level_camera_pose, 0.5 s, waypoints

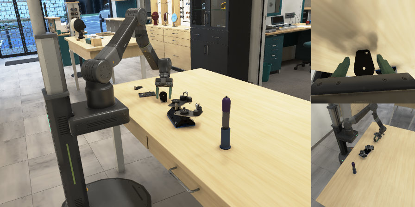R 13 583 1670, -11 83 -55, 98 0 -20, 70. Base. Camera 619, -2 35 94, 100 7 0
R503646668489583445598500480070 B500500500

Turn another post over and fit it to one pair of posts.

R503647668486572432598500480070
